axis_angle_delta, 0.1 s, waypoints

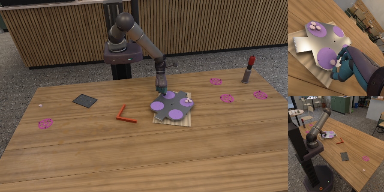R 393 289 34, -1 -1 -100, 100 -4 -1, 16, tips 17 25 106, 17 68 108, 6 43 74, -10 40 66, -21 39 60. Base. Camera 1453 87 877, -78 5 -62, 10 99 -4

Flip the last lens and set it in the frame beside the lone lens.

position: 0.0 -2.3 0.8; rotation: 0.65 -0.42 0.63 1.0; gripper: 1.7; thumb: 0.0 0.0 0.0; index: 0.0 0.0 0.0; middle: 0.0 0.0 0.0; ring: 0.0 0.0 0.0; little: 0.0 0.0 0.0
base: 0.0 -0.1 0.0
